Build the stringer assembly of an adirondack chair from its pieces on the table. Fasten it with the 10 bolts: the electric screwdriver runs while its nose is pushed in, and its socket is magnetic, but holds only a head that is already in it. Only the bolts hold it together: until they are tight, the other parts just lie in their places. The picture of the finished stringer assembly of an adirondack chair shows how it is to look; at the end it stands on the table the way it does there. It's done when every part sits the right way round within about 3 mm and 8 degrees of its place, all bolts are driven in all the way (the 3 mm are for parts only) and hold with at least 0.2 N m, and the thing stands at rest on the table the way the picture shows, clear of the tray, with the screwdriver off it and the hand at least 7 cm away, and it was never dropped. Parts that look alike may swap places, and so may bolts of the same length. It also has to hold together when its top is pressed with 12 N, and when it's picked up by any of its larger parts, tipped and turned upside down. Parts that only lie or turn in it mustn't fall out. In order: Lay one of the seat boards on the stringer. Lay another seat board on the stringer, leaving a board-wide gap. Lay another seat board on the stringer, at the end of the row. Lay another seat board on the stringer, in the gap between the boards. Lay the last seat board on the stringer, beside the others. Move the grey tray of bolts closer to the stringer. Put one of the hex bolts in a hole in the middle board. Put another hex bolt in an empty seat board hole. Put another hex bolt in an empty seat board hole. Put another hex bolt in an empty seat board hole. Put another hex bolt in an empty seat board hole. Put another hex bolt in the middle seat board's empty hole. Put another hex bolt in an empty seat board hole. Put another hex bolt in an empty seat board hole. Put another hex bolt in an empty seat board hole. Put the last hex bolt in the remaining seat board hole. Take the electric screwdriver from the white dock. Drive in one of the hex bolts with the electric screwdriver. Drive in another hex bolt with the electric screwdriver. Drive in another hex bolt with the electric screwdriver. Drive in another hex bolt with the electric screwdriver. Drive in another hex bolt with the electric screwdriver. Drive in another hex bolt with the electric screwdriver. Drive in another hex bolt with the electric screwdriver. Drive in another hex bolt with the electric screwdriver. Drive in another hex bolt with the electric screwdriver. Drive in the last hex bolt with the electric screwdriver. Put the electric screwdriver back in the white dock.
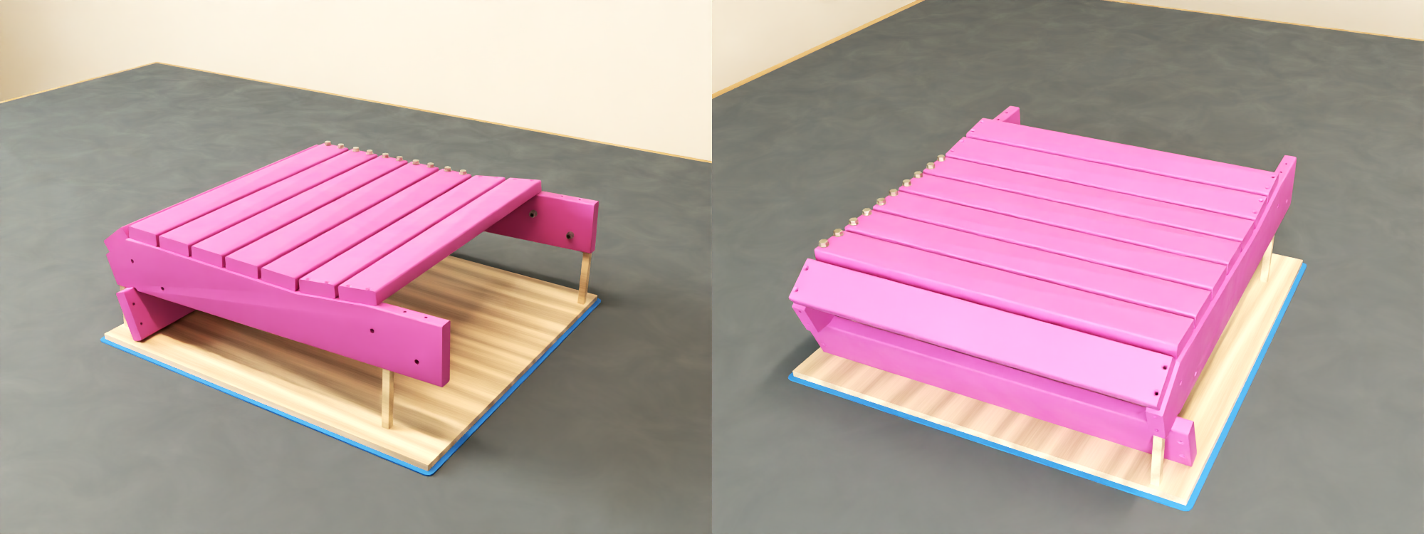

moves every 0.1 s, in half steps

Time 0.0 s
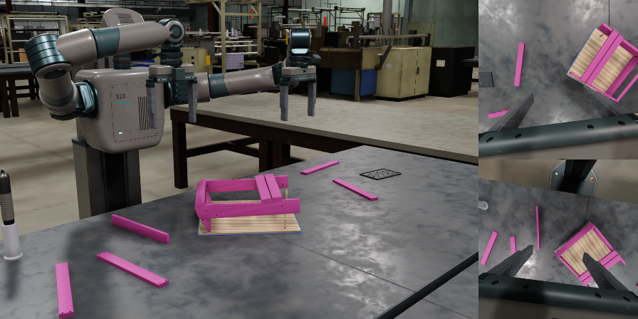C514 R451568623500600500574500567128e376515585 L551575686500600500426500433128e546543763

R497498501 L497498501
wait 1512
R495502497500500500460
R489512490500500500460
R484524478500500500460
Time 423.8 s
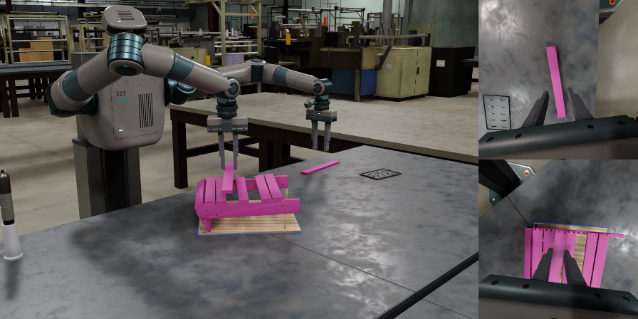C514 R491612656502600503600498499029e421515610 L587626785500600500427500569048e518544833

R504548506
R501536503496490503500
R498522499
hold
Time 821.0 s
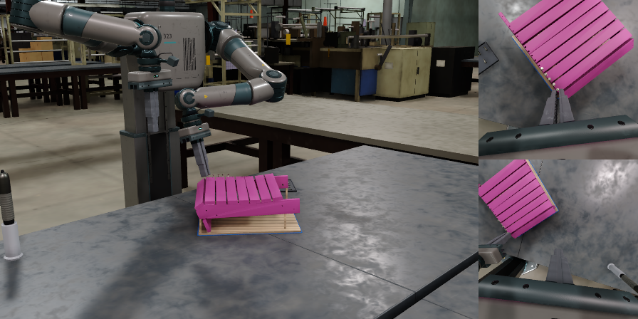C514 R436572617500600500439501421000e353486623 L471621669523596485455497411006e530549719

hold
hold
hold
hold
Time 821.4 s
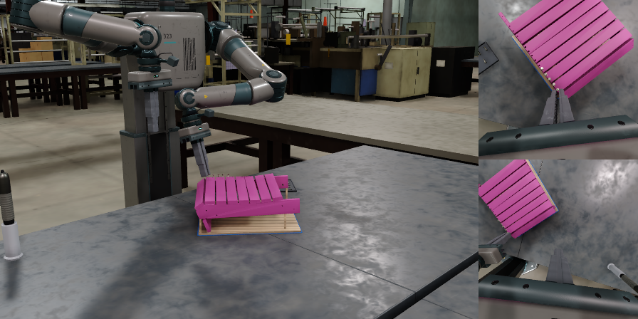C514 R436572617500600500439501421000e353486623 L471621669523596485455497411006e530549719

hold
L499498502500500500515
L499498502500500500506
hold
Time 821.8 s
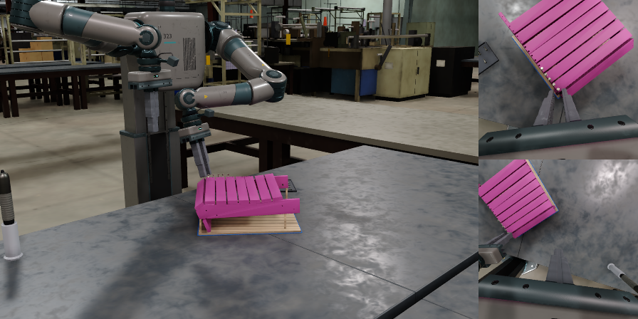C514 R436572617500600500439500421000e353486623 L471621669523596485455497411012e530549719

hold
hold
hold
hold
L500490504
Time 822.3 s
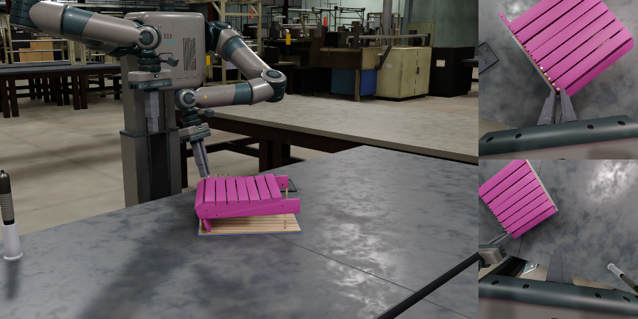C514 R436572617500600500439501421000e353486623 L471621669523596485455497411012e530549719

L498478504e503484495
L505460507500502500500
L516440513502506501500
L537430525505514503500
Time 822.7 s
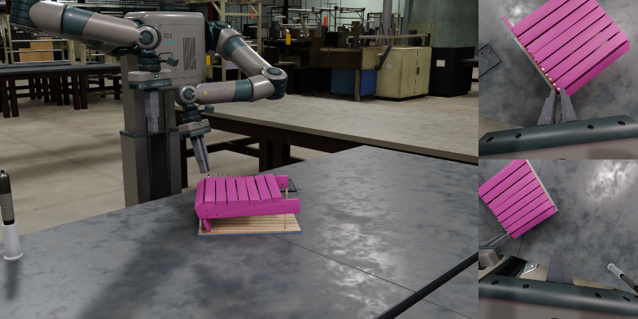C514 R436572617500600500439501421000e353486623 L471617670523596485454497411012e531546719

L562428538510522503500
L586436555512530504500e599444548
L605446571513534505500
L616454581515536505500
